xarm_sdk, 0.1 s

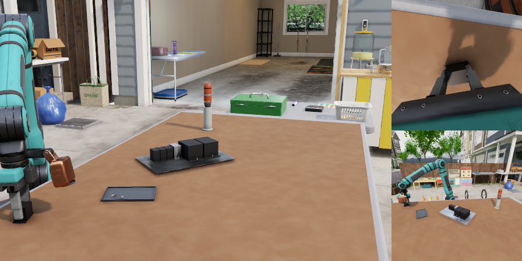R 439 -549 22, 4 1 -100, -27 96 0, 41. Camera 1116 -1372 475, -25 94 -25, 97 26 0
arm.set_servo_cartesian([438.5, -548.8, 22.0, -180.0, 2.2, -164.1])
arm.set_gripper_position(320)

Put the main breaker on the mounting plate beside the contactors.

arm.set_servo_cartesian([438.5, -548.6, 27.4, -179.9, 2.2, -164.1])
arm.set_gripper_position(242)
